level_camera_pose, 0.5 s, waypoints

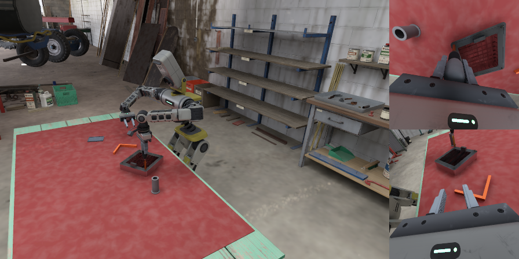R -454 755 1748, 41 40 -82, -90 0 -44, 40. L -268 716 1303, 0 100 0, -53 0 85, 34. Base. Camera 894, 1 40 91, 100 -3 0
R387689687541540418410500456040 L433679576500600500447500585034 B500500500

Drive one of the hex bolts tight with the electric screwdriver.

R387689687540541418410500456040 L433682576500600500447500585024
